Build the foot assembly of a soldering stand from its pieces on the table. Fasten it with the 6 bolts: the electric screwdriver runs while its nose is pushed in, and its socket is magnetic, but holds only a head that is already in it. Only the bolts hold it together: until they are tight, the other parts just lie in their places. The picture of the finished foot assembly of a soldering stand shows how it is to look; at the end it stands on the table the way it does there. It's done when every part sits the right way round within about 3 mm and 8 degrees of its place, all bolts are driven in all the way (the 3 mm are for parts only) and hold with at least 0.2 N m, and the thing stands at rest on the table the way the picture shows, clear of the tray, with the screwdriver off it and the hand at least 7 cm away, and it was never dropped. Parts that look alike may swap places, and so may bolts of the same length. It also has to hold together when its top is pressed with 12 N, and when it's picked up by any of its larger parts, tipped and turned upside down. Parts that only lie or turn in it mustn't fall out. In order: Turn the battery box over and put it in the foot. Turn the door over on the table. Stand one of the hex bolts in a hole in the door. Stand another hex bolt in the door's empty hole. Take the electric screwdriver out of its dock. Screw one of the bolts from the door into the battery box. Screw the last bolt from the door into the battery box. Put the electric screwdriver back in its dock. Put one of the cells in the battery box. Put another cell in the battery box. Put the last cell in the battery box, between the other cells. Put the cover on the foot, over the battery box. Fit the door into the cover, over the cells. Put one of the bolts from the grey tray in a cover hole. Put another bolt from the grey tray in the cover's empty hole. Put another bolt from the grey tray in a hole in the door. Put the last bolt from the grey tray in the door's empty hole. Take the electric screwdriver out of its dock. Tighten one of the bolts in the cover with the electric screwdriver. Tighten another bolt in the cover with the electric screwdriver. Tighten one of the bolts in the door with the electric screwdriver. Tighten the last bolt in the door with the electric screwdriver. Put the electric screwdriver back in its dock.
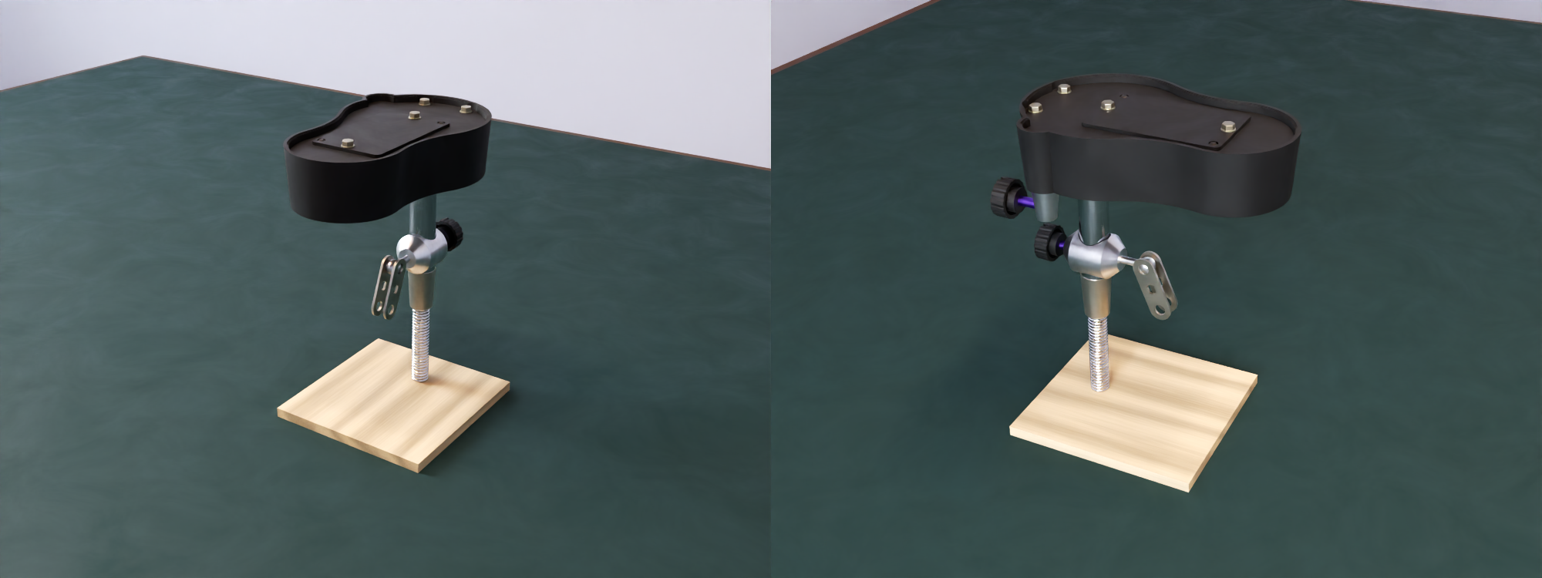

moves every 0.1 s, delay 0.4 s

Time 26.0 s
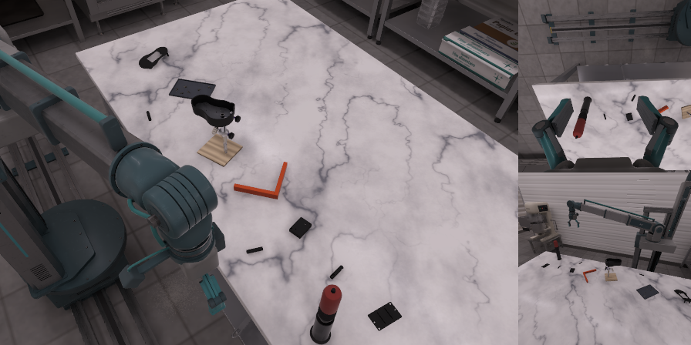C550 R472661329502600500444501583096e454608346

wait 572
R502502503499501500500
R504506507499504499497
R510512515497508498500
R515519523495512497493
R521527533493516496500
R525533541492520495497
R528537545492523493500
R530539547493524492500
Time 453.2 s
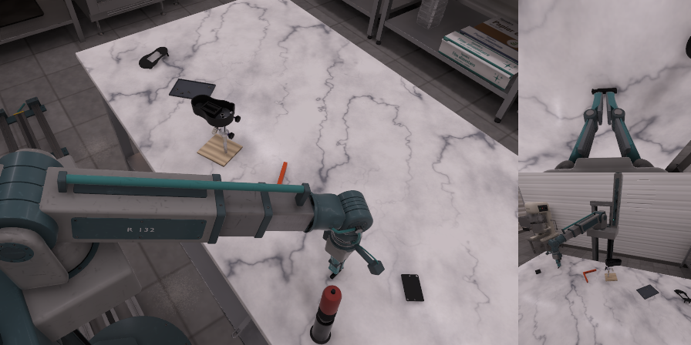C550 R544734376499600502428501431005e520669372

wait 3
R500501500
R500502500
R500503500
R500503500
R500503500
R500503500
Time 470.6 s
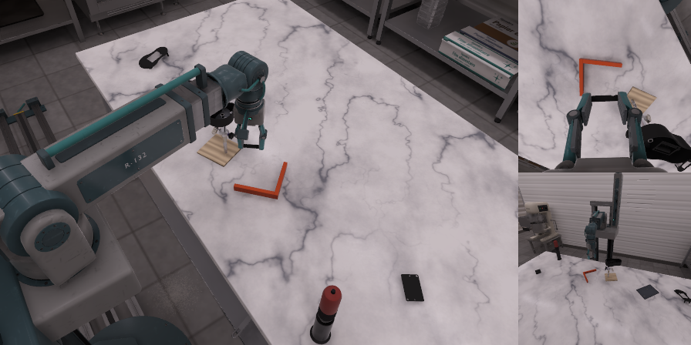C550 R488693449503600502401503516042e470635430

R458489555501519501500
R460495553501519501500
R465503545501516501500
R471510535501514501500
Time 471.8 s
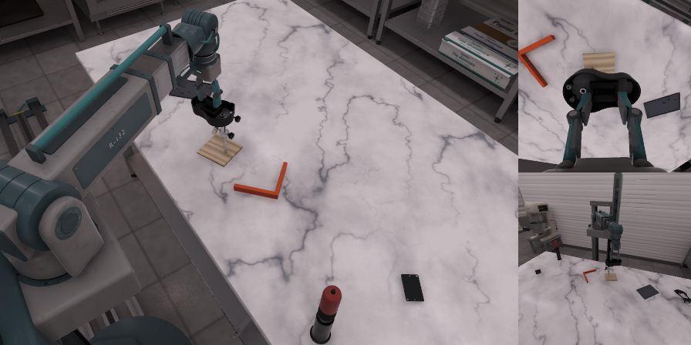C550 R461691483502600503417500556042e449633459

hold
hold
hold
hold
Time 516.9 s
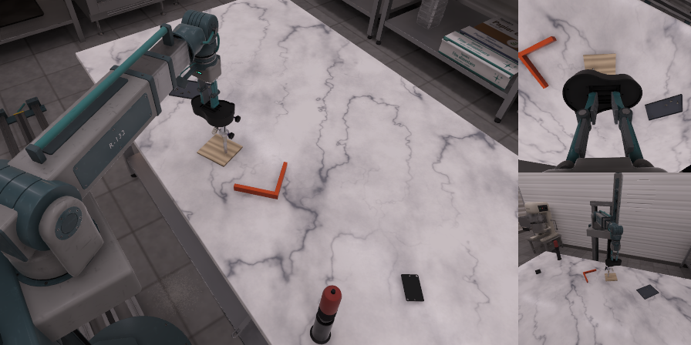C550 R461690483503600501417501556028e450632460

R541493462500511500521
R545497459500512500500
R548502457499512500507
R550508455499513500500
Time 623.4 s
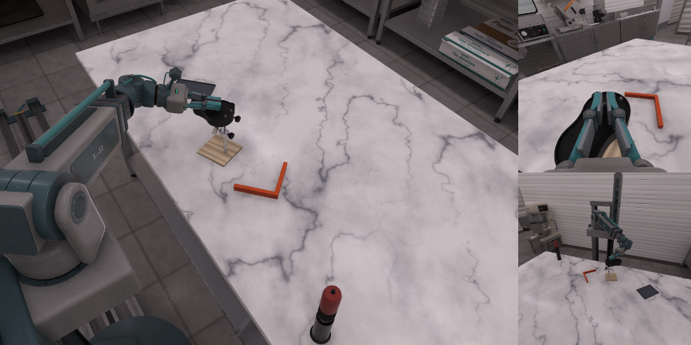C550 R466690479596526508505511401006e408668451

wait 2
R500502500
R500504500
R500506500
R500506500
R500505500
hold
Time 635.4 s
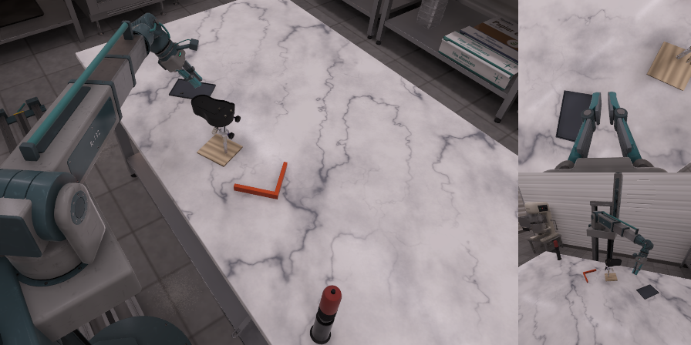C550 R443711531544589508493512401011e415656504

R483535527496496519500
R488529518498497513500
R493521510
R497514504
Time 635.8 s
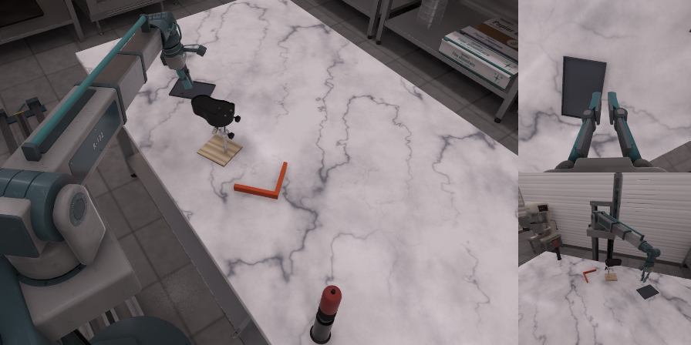C550 R432724546513599504495504400011e422664522

R499508501
R500504500
hold
hold
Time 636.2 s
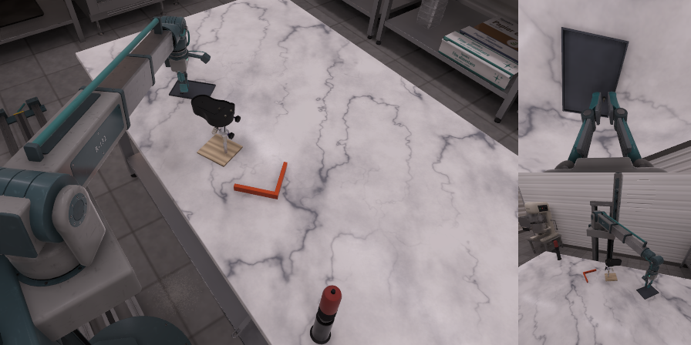C550 R428733552499600501498501400011e425670527

hold
hold
hold
hold
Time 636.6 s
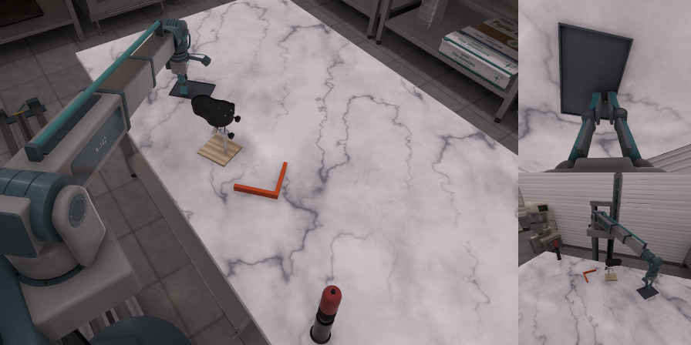C550 R428735552498600501498501400011e425671527

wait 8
R500500500500500500503
R499500500
R497500499500500500496
R494499499
R492499498500500500493
R492499498
R493501499
hold
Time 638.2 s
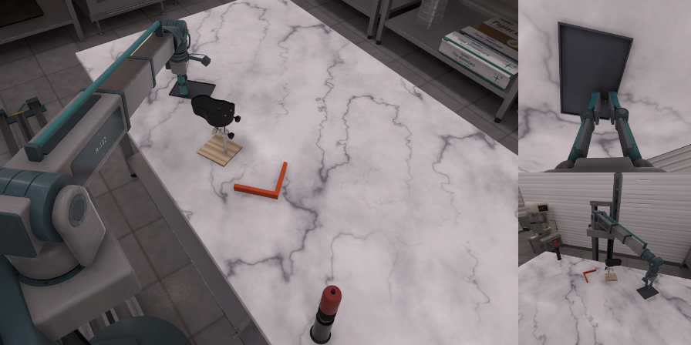C550 R427735552498600501498501400007e424671527

R497503500
hold
hold
hold
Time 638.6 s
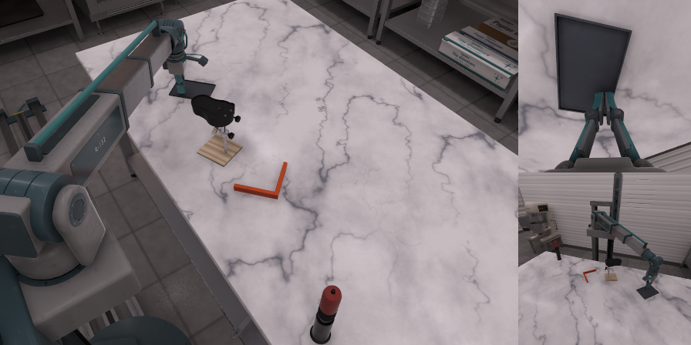C550 R425735551499600501498501400003e423671527

hold
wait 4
R500501500
R500502500
R500503500
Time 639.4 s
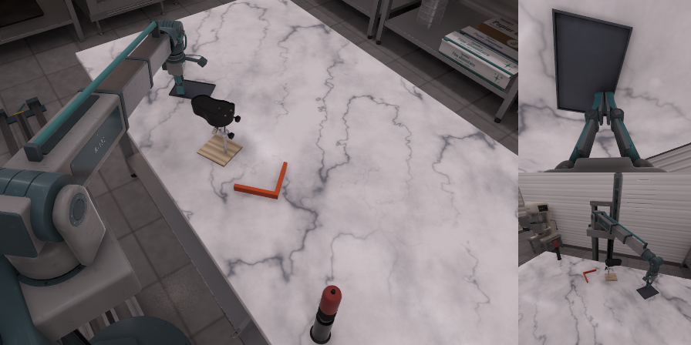C550 R425735551498600501498501400003e422672527

R500503500
R500503500
hold
R500500500
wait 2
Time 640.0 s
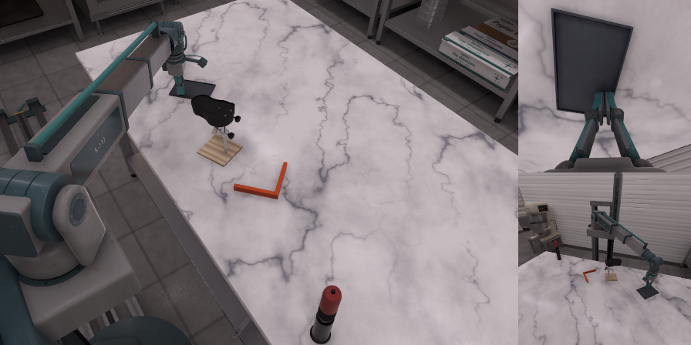C550 R425736551499600501498501400003e422672527

hold
hold
hold
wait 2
R500501500
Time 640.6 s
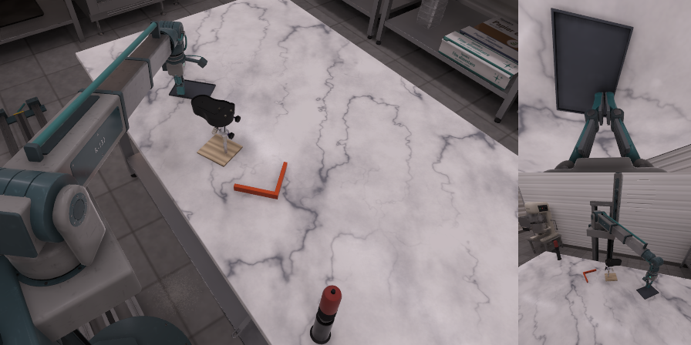C550 R425736551498600501498501400003e422672527

hold
R501501501
R503501502
R505501503
R506500503
R506501504
R506500504
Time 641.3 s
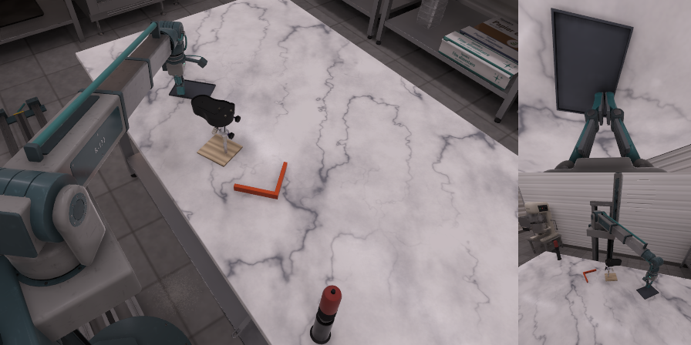C550 R425736552499600501498501400003e422672527

R506501503
R505500502500500500497
R503499502500500500504
R503497501499502500507
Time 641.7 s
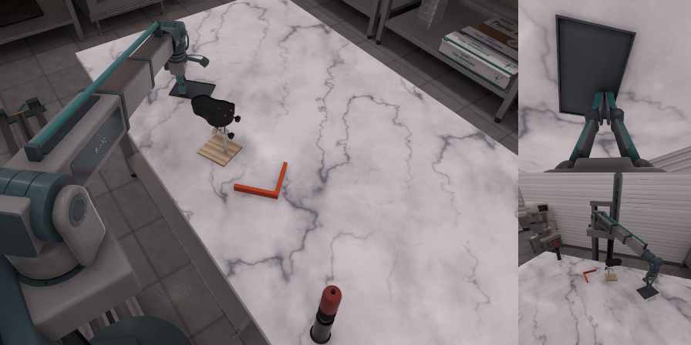C550 R427736553498600501498501400002e424672528

R503494500500506500500
R505493499500510500510
R506493498500513500500
R505495498500512500500
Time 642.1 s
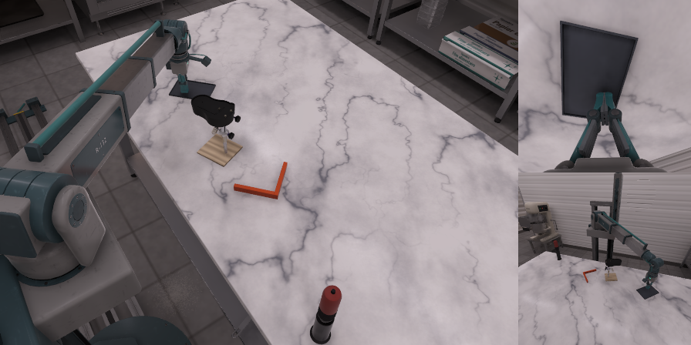C550 R428736553498600501497501400000e425672529

hold
hold
hold
hold
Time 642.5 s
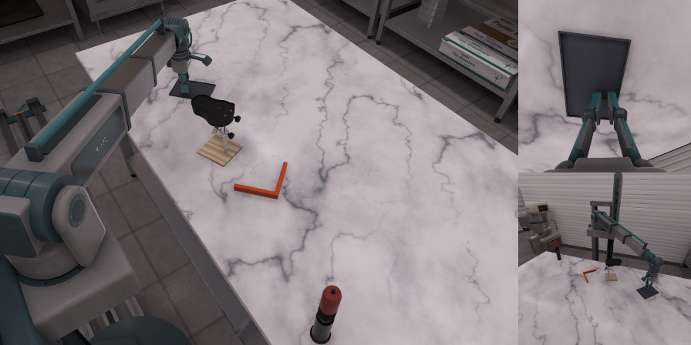C550 R430734553499600501486501401010e426670528

hold
hold
hold
hold
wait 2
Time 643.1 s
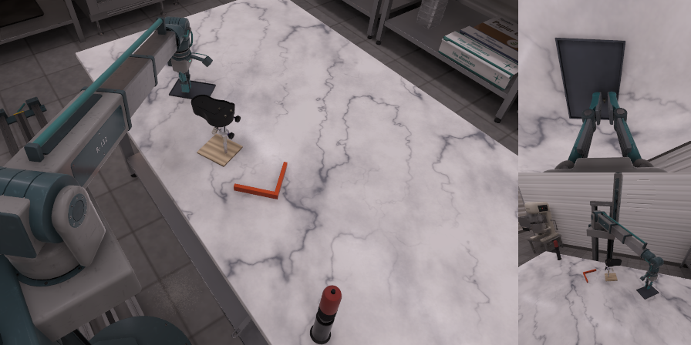C550 R430733553499600501483501401010e427670528

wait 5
R500501500
R499503501500497500500
R499505502500496500500
R499506502500495500500
R499506501500496500500
hold
R500503500
hold
hold
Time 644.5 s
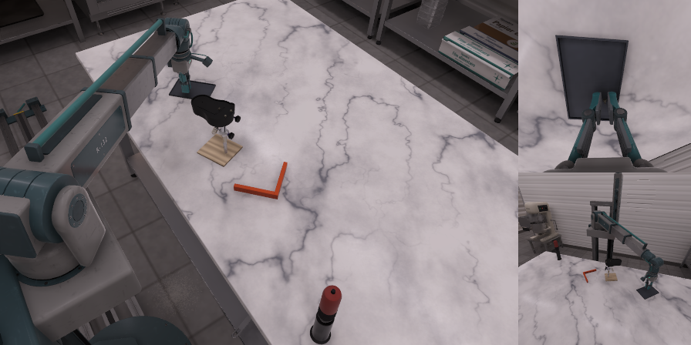C550 R430735553499600501487501401010e426672529

R500500500
hold
hold
hold
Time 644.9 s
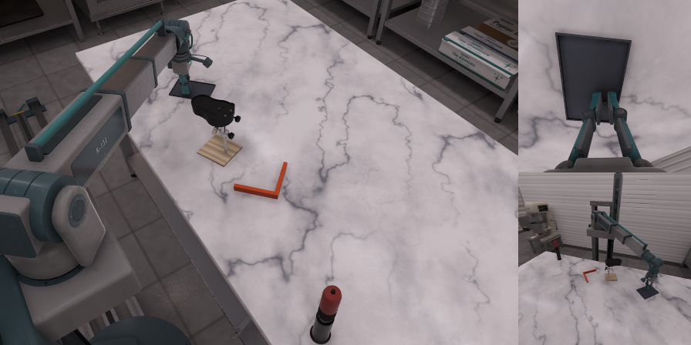C550 R430736553499600501488501401010e426672529

hold
hold
R500501500
R500502500
R500505500
R500506500
R500506500
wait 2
R500500500
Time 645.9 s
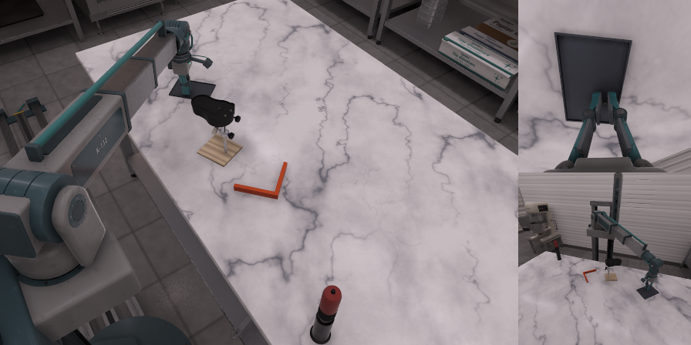C550 R430737553499600501488501401010e426673529

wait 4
R500500500500500500495
R500500500500500500495
R500500500500500500490
hold
hold
hold
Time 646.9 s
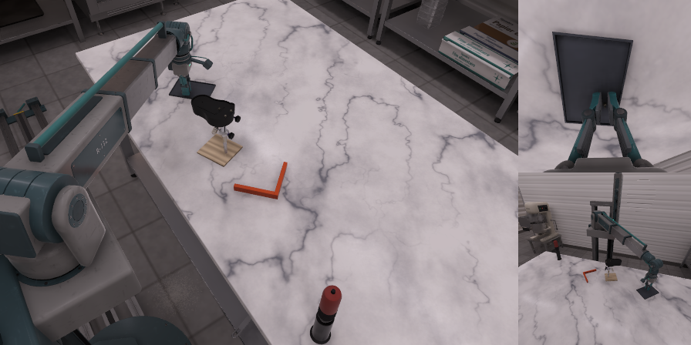C550 R430737553499600501488501401010e426674529

hold
hold
hold
hold
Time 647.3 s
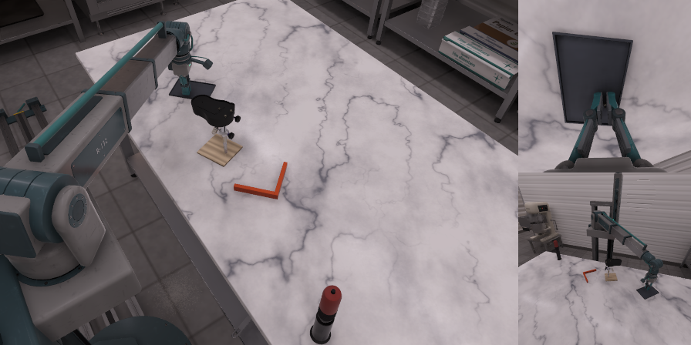C550 R430737553499600501488501401006e426674529

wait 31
R500499500
R500497500
R500494500
R500491500
R500487498500500499500
R502483495500500497500
R505478488501500493500
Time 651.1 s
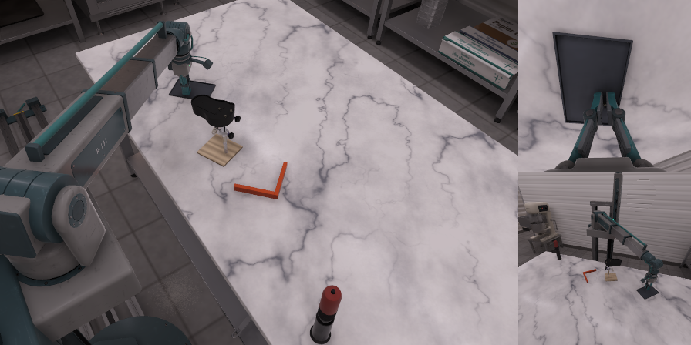C550 R430736553499600501488501401006e426673529

R508473479502501487500
R512467467503501480500
R515461457503501475500
R517456450503500470500
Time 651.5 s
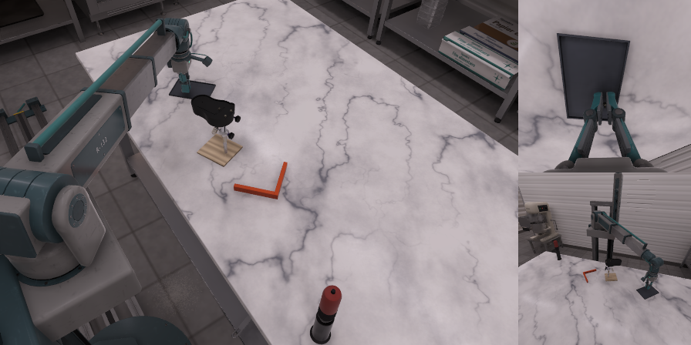C550 R430733552500600501488501401006e425669527

R519454447503500468500
R520453446503499466500
R520453446502499466500
R519452446501499465500
